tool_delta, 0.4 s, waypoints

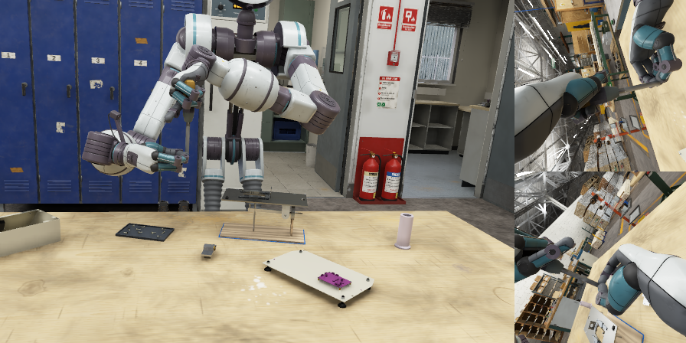R -169 271 1216, 94 2 34, 34 14 -93, 0, tips 23 50 133, 28 65 136, 9 55 84. L -124 132 1172, 61 43 -66, 71 7 70, 0, tips 84 -118 98, 30 -44 92, 8 -44 71. Base. Camera 532, 2 24 97, 100 -6 0

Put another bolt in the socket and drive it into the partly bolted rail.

R477503502500499500500t503502499i500498499m500500499 L501500501500499500500t499500501i500499493m500496498
